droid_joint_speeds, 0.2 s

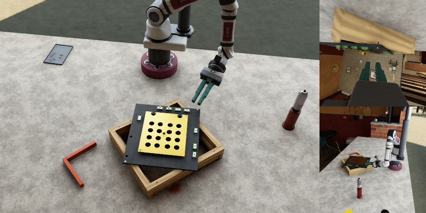R joints -72 48 126 -108 86 -33, 305 189 117, 87 -38 -31, 39 92 -3, 13. Camera 1135 170 966, -67 -10 -73, -15 99 0

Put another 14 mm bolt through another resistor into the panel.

[0.61, -0.09, -0.29, 0.35, -0.11, -0.15, 0.84]
